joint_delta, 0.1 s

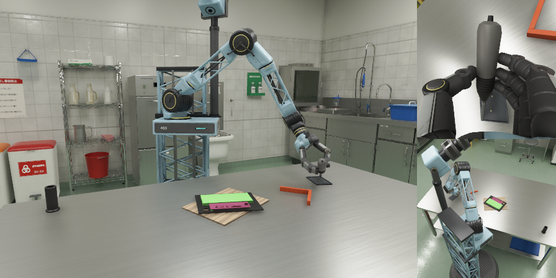R joints -61 50 22 106 -109 44 -96, 360 728 95, 59 37 -72, 5 -90 -43, 31, tips 0 -28 175, 30 26 177, 0 26 177, -30 25 177. Torso joints 505. Base. Camera 1651 323 444, -98 -9 -17, -9 100 0

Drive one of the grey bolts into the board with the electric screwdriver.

R509496500528410501575485t500528489i500484495m500485495r500482493 B500500500
